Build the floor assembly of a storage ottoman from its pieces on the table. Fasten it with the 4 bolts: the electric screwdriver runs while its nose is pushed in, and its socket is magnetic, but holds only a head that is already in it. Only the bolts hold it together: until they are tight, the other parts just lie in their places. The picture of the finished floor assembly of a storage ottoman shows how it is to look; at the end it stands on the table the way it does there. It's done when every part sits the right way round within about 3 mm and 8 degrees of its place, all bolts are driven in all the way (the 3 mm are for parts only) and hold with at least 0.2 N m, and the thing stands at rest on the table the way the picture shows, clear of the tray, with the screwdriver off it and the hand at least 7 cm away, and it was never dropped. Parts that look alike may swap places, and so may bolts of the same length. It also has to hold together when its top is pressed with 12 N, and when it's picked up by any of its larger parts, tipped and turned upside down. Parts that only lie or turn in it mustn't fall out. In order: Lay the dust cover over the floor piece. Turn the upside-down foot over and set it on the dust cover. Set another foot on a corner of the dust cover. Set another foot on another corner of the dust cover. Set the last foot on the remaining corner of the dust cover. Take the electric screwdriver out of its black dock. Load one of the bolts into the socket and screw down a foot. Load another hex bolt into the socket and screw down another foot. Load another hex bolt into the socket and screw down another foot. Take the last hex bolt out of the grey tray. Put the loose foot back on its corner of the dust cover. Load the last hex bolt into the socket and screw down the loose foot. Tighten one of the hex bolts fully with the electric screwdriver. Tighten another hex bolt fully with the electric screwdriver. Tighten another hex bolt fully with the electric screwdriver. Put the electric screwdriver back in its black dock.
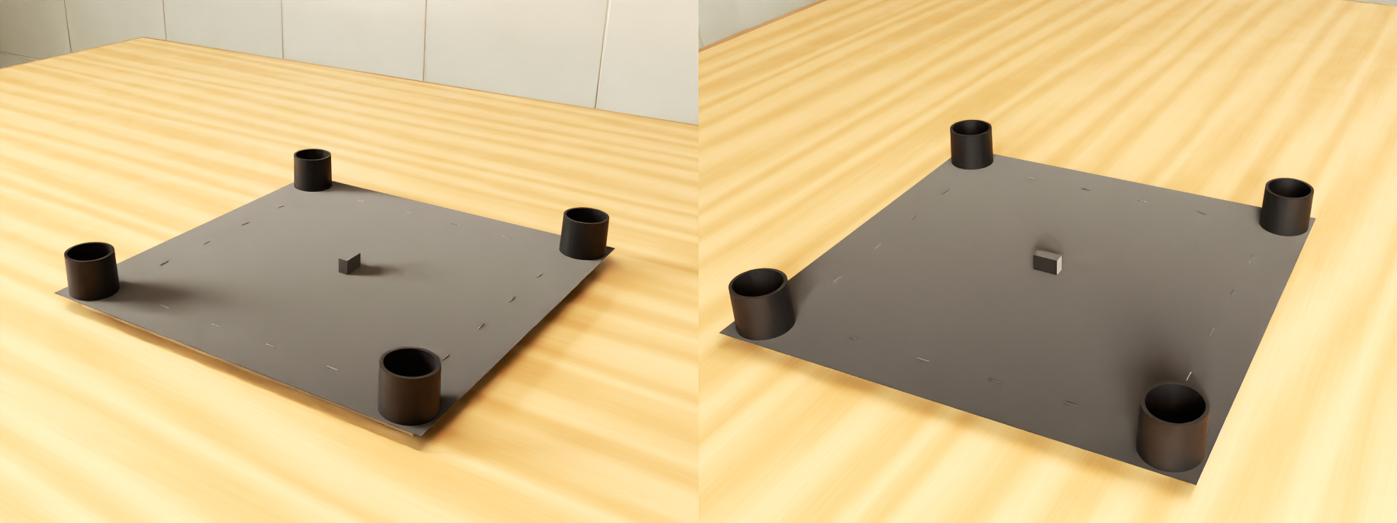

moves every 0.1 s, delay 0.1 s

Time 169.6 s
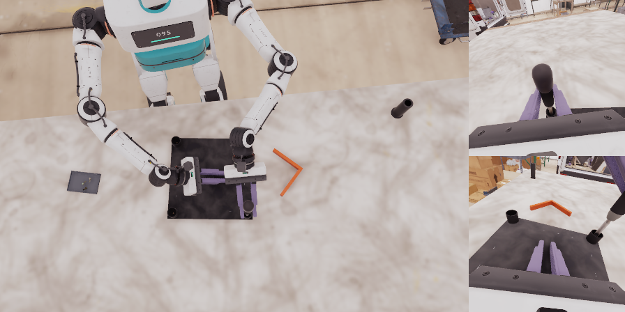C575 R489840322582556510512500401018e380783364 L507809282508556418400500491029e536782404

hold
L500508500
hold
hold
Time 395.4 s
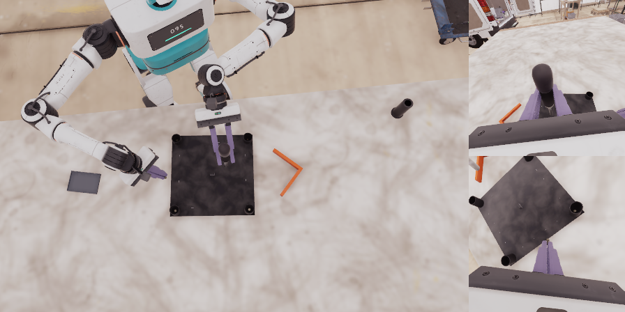C575 R433829322540592501438528427003e342774358 L489779320515557419402500482029e532751427

R532495501493483476500
R531495501492484476500
R531495501490485475500
R531494501489486475500
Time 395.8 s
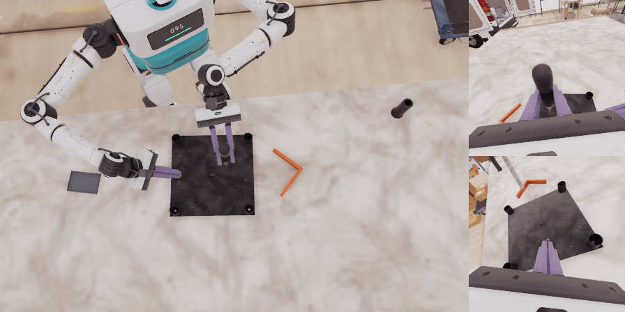C575 R447827322569572506471536411003e339779361 L489779320515557419402500482029e532751427

R530494501488487475500
R530494502487488475500
R532493502486490475500
R535493503486491476500
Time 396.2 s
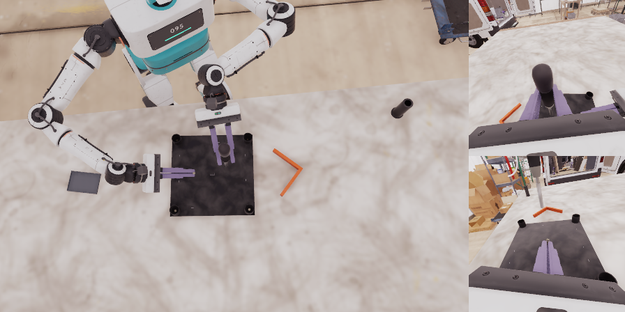C575 R460825323589544511500524403003e340787361 L489779320515557419402500482029e532751427

R542494505487491478500
R546494507489492481500
R543496508492495487500e533523493
R535498507495498493500
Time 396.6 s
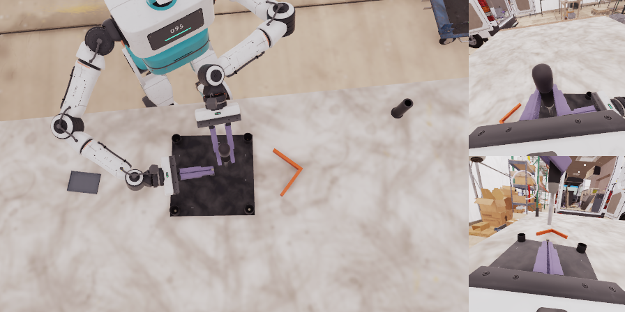C575 R481822325597516518518503402003e355804358 L489779320515557419402500482029e532751427

R525499504
R515500502
R506500501
R501500501
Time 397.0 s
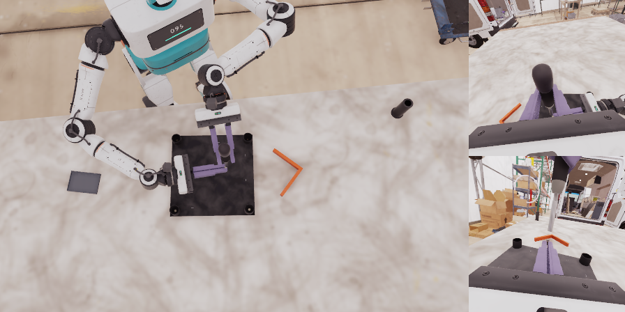C575 R488822326597514518518500402003e361805356 L489779320515557419402500482029e532751427

hold
hold
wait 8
L499500501
L499504501
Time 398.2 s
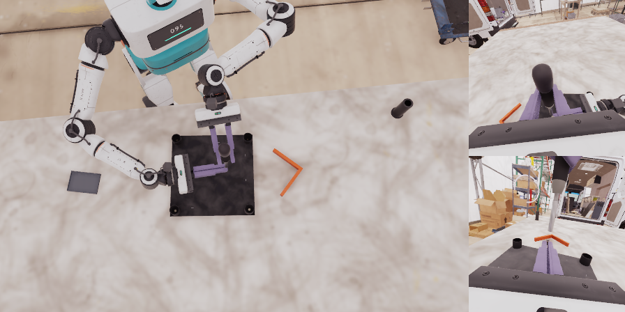C575 R488822326597514518518500402003e361805356 L489779320515557419402500482029e532751427

L499508501
L499510501
L499508502
R500499500 L500504501
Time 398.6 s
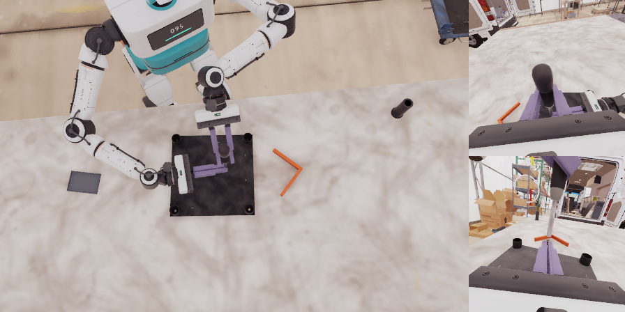C575 R488822326597514518518500402003e361805356 L489783320515557419402500482029e532753427

hold
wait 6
L500500500
L500501500
L500502501
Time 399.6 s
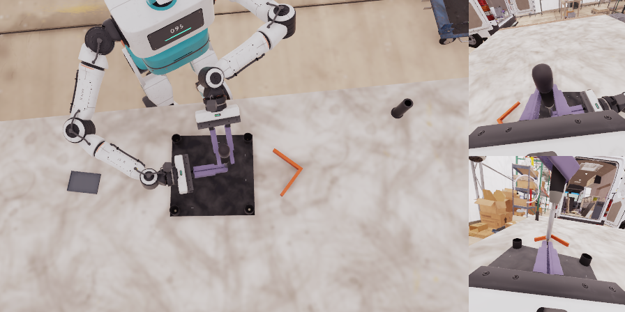C575 R488822326597514518518500402003e361805356 L489784320515557419402500482029e533753427

L499502501
L500503500
L500504500
R500498500500500499500 L500505500
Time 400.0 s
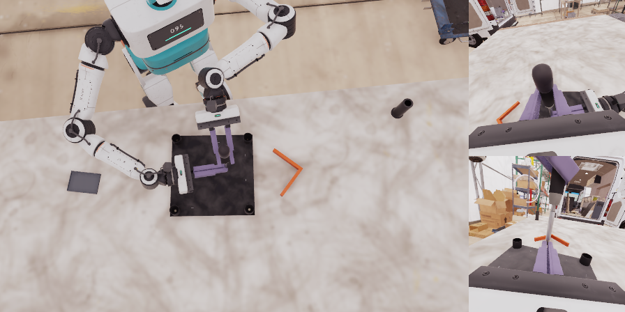C575 R488822326597515518518500402003e361805356 L489785320515557419402500482029e533754427

L500505500
L500506500
hold
hold
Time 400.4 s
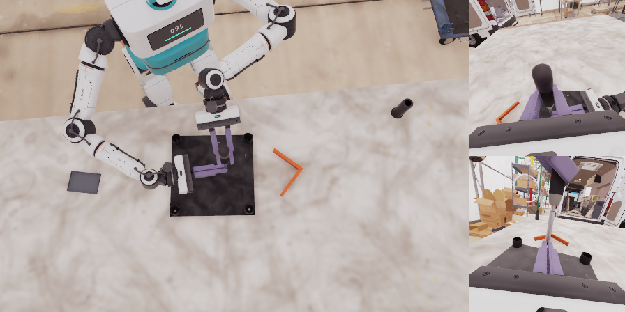C575 R488823326597515518518500402003e361805356 L489786320515557419402500482029e533754427

hold
L501503500
L500501500
L500500500
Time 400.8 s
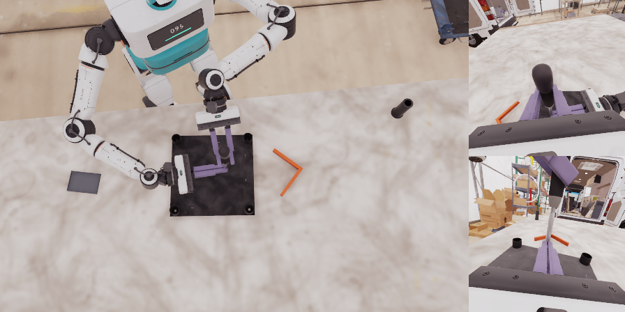C575 R488822326597515518518500402002e361805356 L489786320515557419402500482029e533754427

L500499501
L500499501
L500500500
L500500500
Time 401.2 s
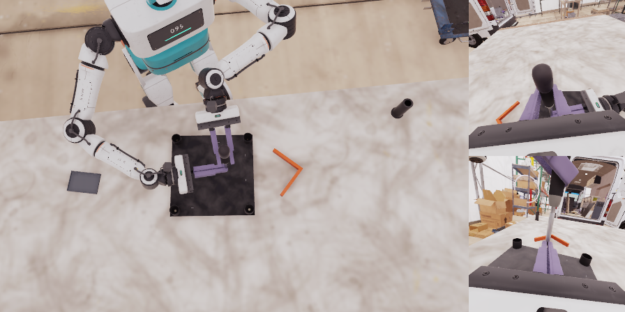C575 R488822326597514518518500402003e361805356 L489785320515557419402500482029e533754427

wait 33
R500500500500500500514
hold
hold
hold
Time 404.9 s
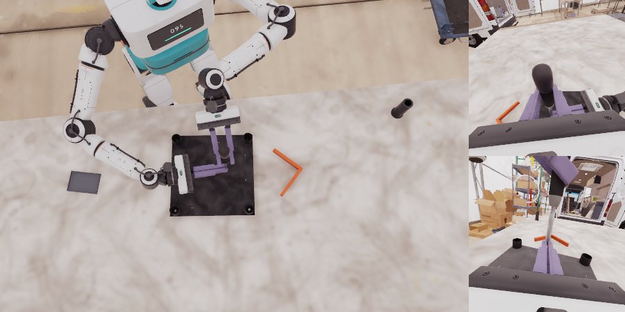C575 R488822326597514518518500402003e361805356 L489785320515557419402500482029e533754427

hold
hold
hold
hold
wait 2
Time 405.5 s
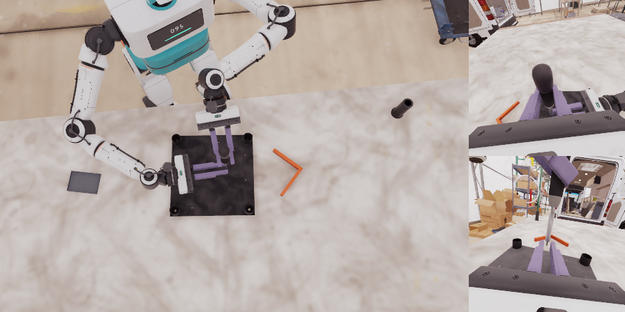C575 R488822326597514518518500402017e361806356 L489786320515557419402500482029e533754427

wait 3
R500501500 L500498501
R500506500 L501494501
R500511500500500501500 L503490504
R500514500499500505500 L506490511
R501515500498500510500 L510493519
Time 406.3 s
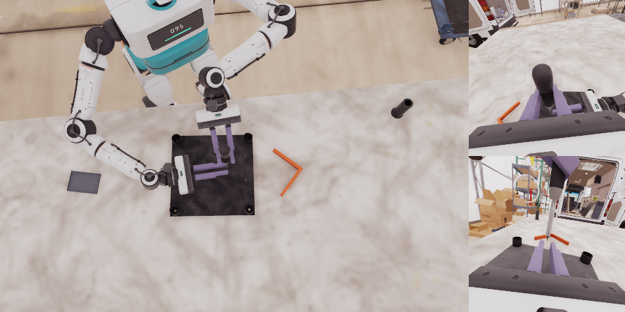C575 R488824326597515518518500402017e361806357 L489784321515557419402500482029e533753427

R502512500497500514500 L516499526
R502510500497500516500 L519505532
R501508498497500516500 L521509536500501500500
R500509498497500516500 L521511538
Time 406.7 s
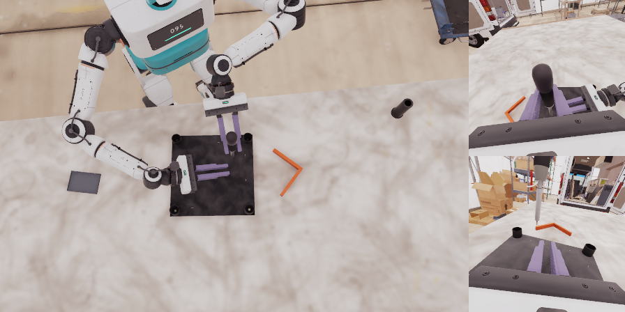C575 R489830326592536517518500402017e364796352 L497784334515557419402500482029e545754439

R501510499497500515500 L522512538500501500500
R501511499497500513500 L521513535
R500515499498500509500 L517517528
R499516500499500505500 L511519520
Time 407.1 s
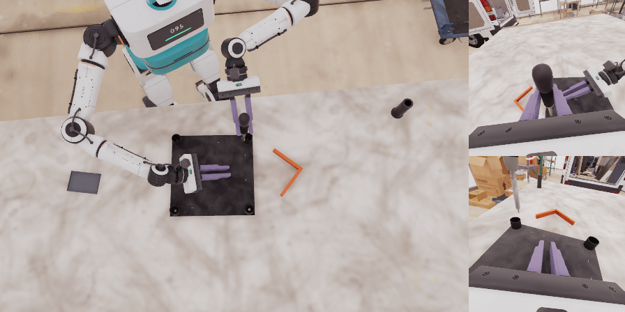C575 R490834325583553515518500402017e367789350 L505788348513556418401500484029e554757451

R500514500 L505516510
R500509500 L502510504
R500506500 L501504501
R499505500 L500501500
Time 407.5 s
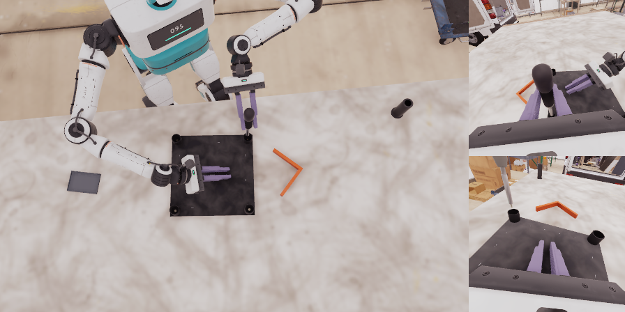C575 R490840325581557515518500402017e369790350 L508795353513556419401500484029e557761456

R499506500
hold
hold
hold
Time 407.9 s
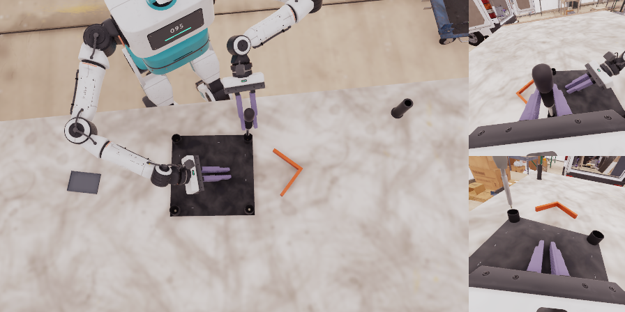C575 R490840325581556515518500402017e369791350 L508795353514556419401500484029e557761456

R499505501
hold
hold
hold
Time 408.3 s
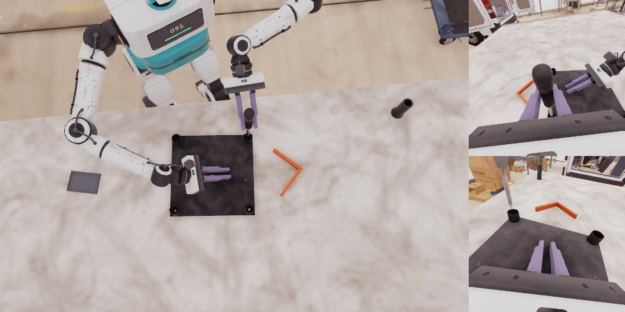C575 R490840325581556515518500402017e369791350 L508795353514556419401500484029e557761456

hold
hold
hold
hold
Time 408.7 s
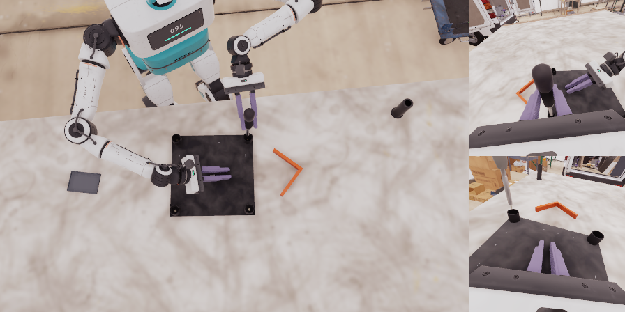C575 R490840325581556515518500402017e369791350 L508795353514556419401500484029e557761456

hold
hold
hold
hold
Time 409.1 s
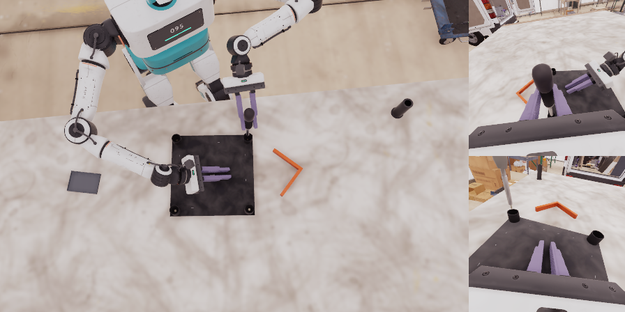C575 R490840325581556515518500402017e369791350 L508795353514556419401500484029e557761456

hold
hold
hold
hold
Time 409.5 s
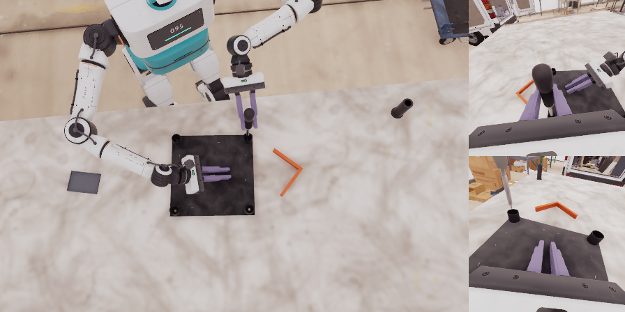C575 R490840325581556515518500402017e369791350 L508795353514556419401500484029e557761456

hold
hold
hold
hold
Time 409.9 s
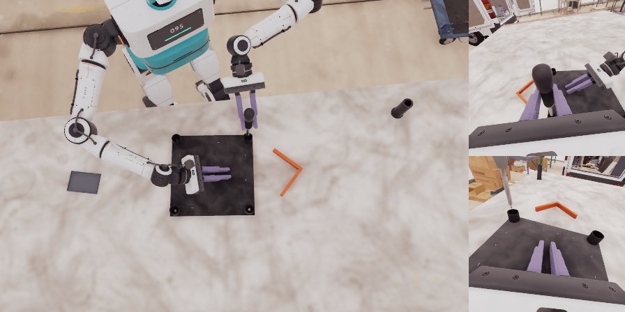C575 R490840325581556515518500402017e369791350 L508795353514556419401500484029e557761456

hold
hold
hold
hold
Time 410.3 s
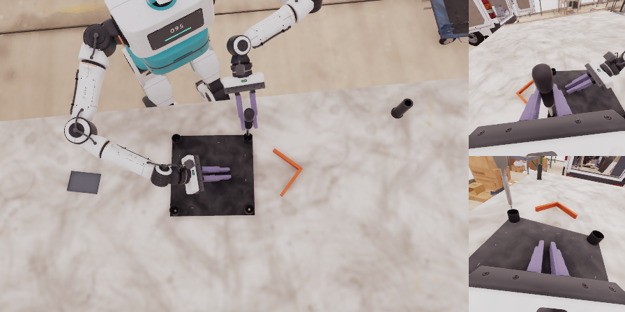C575 R490840325581556515518500402017e369791350 L508795353514556419401500484029e557761456

hold
hold
hold
hold
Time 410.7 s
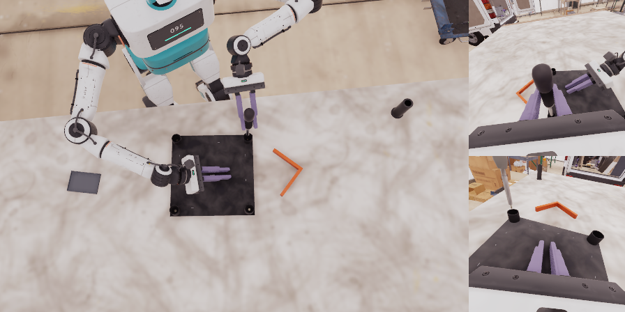C575 R490840325581556515518500402017e369791350 L508795353514556419401500484029e557761456

hold
hold
hold
hold
